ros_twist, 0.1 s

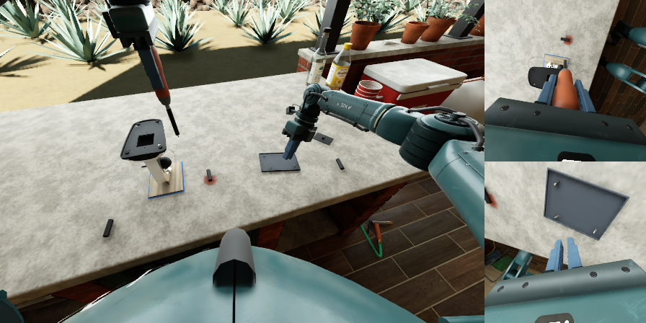R 557 -175 78, -26 29 -92, 47 -80 -39, 10. L 504 163 368, 2 -2 -100, -98 -19 -1, 34. Base. Camera 110 -2 529, 68 -2 -73, -3 -100 0

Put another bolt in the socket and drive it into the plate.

right_twist: {linear: {x: 0.006, y: -0.096, z: -0.058}, angular: {x: -1.04, y: 0.20, z: -0.89}}
right_gripper: {position: 0.010}
left_twist: {linear: {x: -0.047, y: 0.189, z: 0.036}, angular: {x: 0.08, y: -0.01, z: 0.04}}
left_gripper: {position: 0.000}
cmd_vel: {linear: {x: 0.000, y: 0.000}, angular: {z: 0.00}}
